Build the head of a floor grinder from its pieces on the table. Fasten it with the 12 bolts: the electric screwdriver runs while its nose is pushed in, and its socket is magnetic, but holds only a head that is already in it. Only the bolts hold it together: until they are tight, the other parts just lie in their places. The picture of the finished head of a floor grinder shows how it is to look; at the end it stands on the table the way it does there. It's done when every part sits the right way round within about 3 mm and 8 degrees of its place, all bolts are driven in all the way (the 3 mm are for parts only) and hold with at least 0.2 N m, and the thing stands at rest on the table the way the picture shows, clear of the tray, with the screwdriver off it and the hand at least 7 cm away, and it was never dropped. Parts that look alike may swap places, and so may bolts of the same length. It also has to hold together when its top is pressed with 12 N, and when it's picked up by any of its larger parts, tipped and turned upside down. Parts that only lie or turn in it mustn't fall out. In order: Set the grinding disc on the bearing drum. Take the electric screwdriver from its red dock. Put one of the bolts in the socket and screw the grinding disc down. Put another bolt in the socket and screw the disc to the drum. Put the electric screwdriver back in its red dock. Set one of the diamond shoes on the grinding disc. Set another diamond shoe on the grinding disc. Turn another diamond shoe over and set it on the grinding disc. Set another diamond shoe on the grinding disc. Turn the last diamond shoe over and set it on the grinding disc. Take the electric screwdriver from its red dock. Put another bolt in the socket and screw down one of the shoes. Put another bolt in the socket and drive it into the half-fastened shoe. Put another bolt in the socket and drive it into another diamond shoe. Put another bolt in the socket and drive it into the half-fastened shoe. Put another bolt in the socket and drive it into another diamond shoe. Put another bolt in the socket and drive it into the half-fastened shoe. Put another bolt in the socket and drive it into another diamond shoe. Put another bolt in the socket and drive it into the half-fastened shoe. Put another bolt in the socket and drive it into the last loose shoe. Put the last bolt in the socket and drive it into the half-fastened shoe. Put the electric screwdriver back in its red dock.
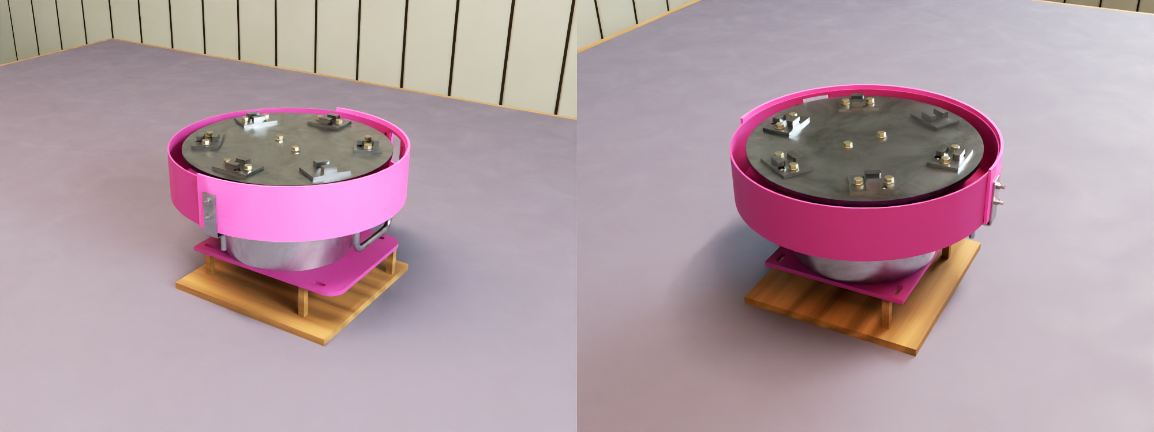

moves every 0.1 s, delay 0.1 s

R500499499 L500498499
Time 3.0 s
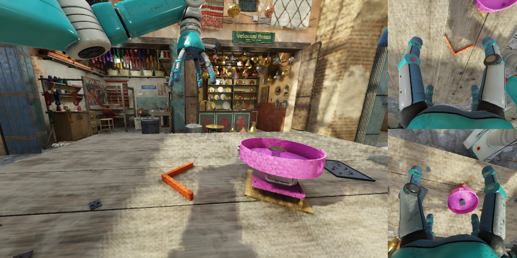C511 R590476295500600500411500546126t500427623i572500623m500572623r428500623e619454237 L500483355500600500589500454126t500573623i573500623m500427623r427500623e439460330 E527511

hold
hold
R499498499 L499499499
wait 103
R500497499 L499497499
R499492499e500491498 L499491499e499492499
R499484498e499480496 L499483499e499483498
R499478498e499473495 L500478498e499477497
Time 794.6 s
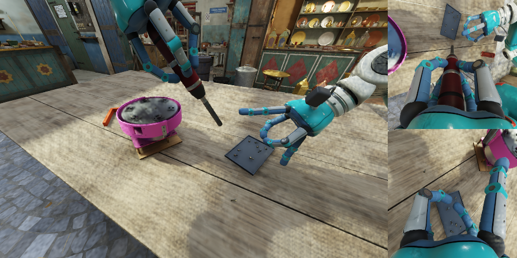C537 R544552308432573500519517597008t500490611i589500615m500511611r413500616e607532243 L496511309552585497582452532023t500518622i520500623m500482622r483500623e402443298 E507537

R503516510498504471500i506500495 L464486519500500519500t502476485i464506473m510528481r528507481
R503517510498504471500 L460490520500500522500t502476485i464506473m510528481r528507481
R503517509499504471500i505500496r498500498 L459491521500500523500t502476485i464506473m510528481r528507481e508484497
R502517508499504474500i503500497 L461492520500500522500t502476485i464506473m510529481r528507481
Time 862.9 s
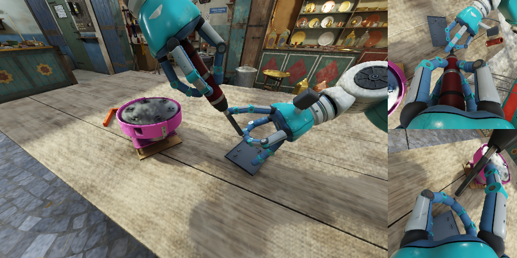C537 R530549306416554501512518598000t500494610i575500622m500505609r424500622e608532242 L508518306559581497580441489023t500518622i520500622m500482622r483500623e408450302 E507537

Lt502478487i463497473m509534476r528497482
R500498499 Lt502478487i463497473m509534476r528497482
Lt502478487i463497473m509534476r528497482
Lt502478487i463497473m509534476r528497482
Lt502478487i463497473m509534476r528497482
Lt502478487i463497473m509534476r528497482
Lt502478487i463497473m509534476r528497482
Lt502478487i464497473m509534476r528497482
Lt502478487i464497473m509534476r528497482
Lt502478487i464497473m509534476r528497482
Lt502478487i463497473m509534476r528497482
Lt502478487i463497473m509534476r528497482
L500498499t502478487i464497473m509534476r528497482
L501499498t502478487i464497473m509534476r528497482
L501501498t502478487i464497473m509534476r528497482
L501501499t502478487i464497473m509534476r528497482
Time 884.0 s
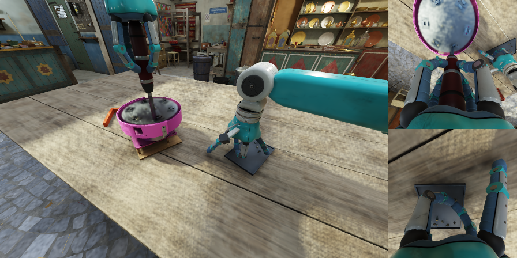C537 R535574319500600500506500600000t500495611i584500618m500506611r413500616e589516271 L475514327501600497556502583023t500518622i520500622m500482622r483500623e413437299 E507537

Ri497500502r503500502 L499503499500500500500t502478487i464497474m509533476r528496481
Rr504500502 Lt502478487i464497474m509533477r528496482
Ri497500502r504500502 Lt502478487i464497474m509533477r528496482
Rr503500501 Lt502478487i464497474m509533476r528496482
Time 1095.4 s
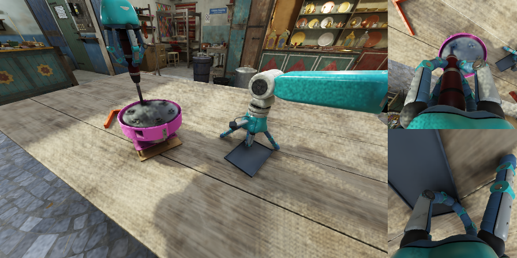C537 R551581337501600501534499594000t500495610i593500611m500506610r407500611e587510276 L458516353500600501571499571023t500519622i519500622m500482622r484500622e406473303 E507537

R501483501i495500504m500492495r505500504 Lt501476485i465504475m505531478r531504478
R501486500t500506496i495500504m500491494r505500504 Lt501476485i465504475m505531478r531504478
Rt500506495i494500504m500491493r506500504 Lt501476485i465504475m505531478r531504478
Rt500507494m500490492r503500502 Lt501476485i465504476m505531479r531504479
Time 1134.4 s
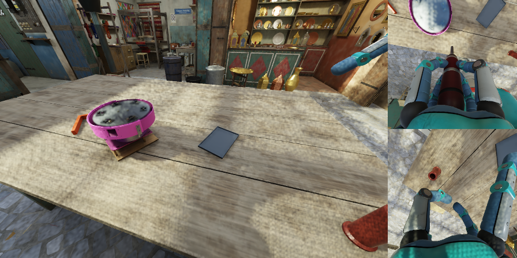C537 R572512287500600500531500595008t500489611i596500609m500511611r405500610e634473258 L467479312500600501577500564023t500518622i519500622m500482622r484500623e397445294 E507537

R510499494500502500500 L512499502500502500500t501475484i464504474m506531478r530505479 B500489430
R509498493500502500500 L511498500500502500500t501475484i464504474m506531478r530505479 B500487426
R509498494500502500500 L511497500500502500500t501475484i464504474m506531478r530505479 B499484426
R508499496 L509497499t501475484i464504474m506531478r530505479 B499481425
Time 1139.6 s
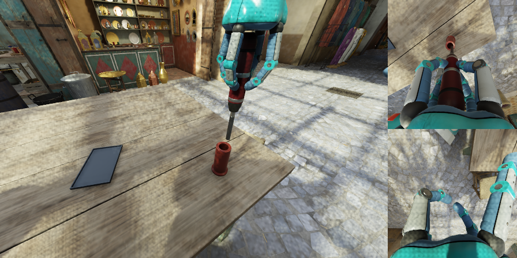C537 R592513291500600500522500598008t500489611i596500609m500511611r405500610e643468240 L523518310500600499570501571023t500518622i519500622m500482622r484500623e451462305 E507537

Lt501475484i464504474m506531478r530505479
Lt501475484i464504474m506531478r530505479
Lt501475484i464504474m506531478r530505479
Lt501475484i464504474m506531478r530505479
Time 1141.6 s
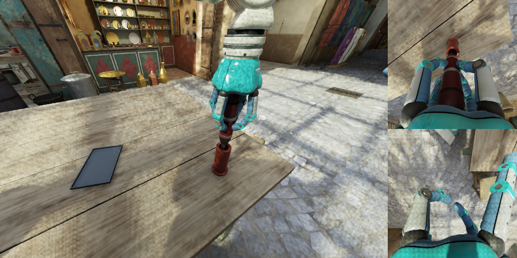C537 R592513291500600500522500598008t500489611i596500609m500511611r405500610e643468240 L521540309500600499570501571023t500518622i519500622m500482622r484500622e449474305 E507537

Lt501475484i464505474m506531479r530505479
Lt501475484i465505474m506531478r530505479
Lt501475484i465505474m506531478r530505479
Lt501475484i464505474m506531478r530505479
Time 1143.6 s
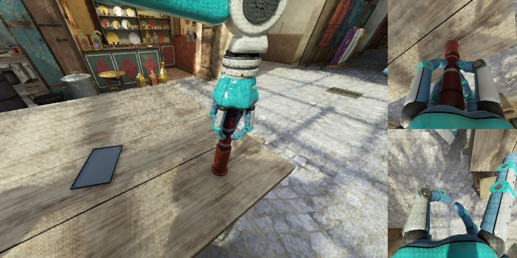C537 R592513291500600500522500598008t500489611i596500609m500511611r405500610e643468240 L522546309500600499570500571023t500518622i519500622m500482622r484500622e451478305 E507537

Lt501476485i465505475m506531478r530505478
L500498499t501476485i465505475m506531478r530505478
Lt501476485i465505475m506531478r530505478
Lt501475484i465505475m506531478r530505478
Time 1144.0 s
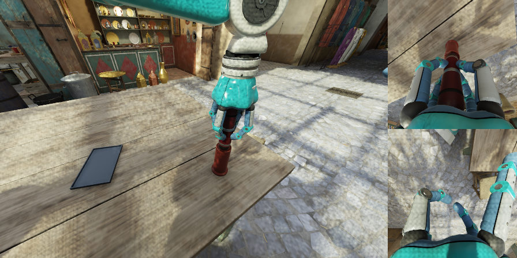C537 R592513291500600500522500598008t500489611i596500609m500511611r405500610e643468240 L522546309500600499570501571023t500518622i519500622m500482622r484500622e450478305 E507537

Lt501475484i465505475m506531478r530505478
Lt501476484i465505475m506531478r530505478
Lt501476485i465505475m506531478r530505478
Lt501476485i465505475m506531478r530505478
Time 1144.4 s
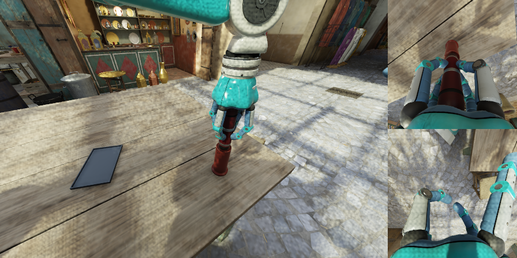C537 R592513291500600500522500598008t500489611i596500609m500511611r405500610e643468240 L522546309500600499570501571023t500518622i519500622m500482622r484500622e451478305 E507537

L500499498t501482490i472502483m505525485r524504485
L500498498t500493497i489502496m502509496r509502496
Lt500501500i501500500m500499500r499500500
L499498498t500502500i502500500m500498500r498500500
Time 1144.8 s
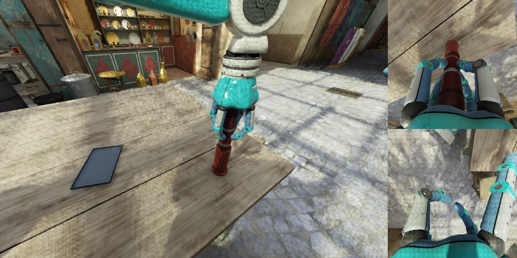C537 R592513291500600500522500598008t500489611i596500609m500511611r405500610e643468240 L522546309500600499570501571024t500519622i520500623m500482622r483500623e451478305 E507537

L499497498t500503500i503500500m500497500r497500500
L500492499t500503500i503500500m500497500r497500500
L500484500t500513500i512500500m500487500r485500500
L499472500t500520500i519500500m500480500r478500500
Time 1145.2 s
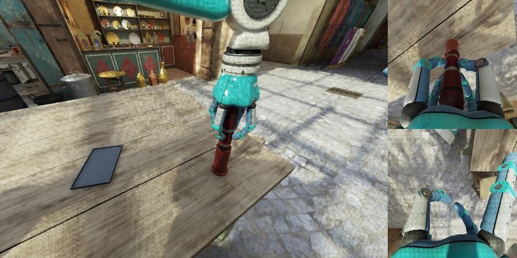C537 R592513291500600500522500598008t500489611i596500609m500511611r405500610e643468240 L522544309500600499570501571032t500523622i524500623m500478623r480500623e450477305 E507537

L500462499t500516500
L501457499t500509500i511500500m500488500
L502457499
L500466500
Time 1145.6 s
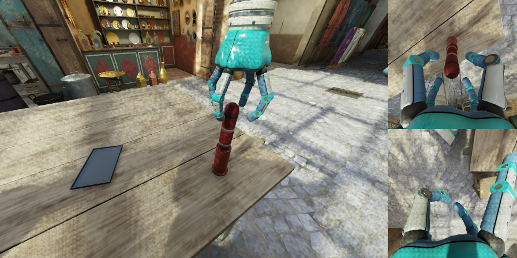C537 R592513291500600500522500598008t500489611i596500609m500511611r405500610e643468240 L522528309500600499570500571067t500541623i541500623m500460623r460500623e449469306 E507537

L499476500
L499487500
hold
hold
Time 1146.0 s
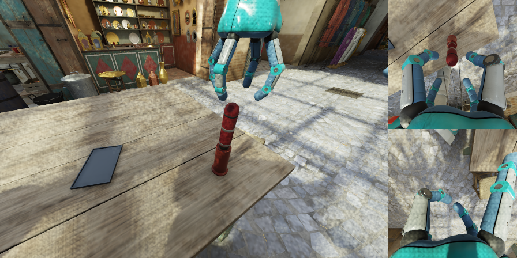C537 R592513291500600500522500598008t500489611i596500609m500511611r405500610e643468240 L522520309500600499570501571069t500541623i542500623m500459623r459500623e449463306 E507537

hold
L500498499
hold
hold
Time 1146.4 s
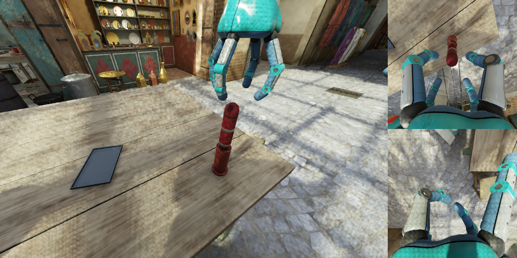C537 R592513291500600500522500598008t500489611i596500609m500511611r405500610e643468240 L522520309500600499570501571069t500541623i542500623m500459623r459500623e449463306 E507537

hold
hold
hold
hold
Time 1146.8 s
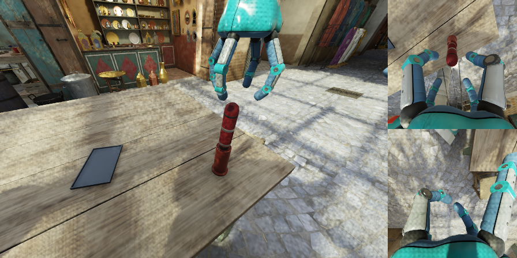C537 R592513291500600500522500598008t500489611i596500609m500511611r405500610e643468240 L522520309500600499570501571069t500541623i542500623m500459623r459500623e449463306 E507537

hold
hold
hold
hold
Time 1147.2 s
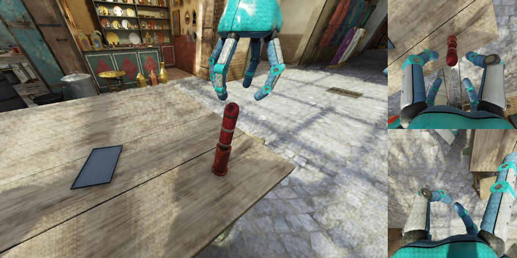C537 R592513291500600500522500598008t500489611i596500609m500511611r405500610e643468240 L522520309500600499570501571069t500541623i542500623m500459623r459500623e449463306 E507537

hold
hold
hold
hold
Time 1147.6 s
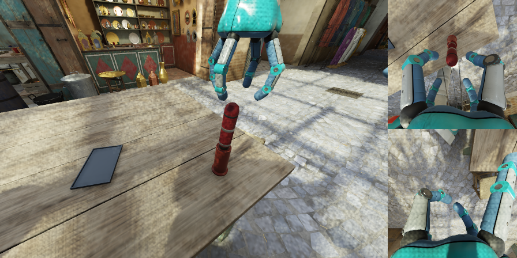C537 R592513291500600500522500598008t500489611i596500609m500511611r405500610e643468240 L522520309500600499570501571069t500541623i542500623m500459623r459500623e449463306 E507537

hold
hold
hold
hold
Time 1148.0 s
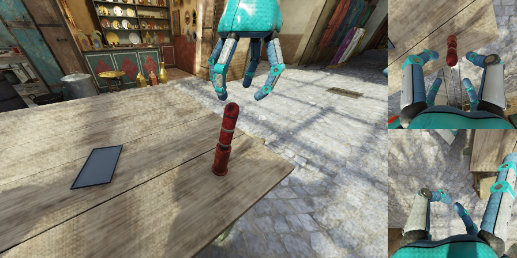C537 R592513291500600500522500598008t500489611i596500609m500511611r405500610e643468240 L522520309500600499570501571069t500541623i542500623m500459623r459500623e449463306 E507537

done
